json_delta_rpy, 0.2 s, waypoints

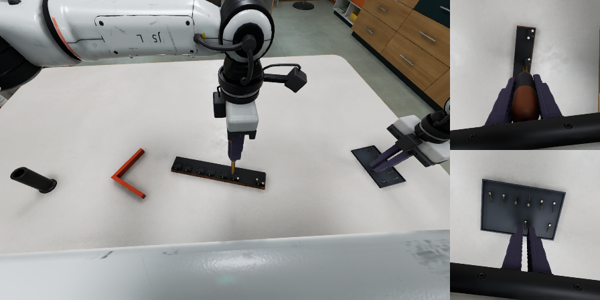R 380 -514 33, 0 0 -100, -98 -19 0, 9. L 378 -40 173, 0 0 -100, -100 0 0, 32. Base. Camera 141 -4 521, 56 -3 -83, -5 -100 0

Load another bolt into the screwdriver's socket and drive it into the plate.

{"right": {"position": {"x": -0.1, "y": 0.0, "z": 0.1}, "grip": 0.08}, "left": {"rotation": {"roll": 0.0, "pitch": -0.1, "yaw": 0.0}, "grip": 0.17}, "base": {"forward": 0.0, "left": -0.1, "turn_left": 0.0}}
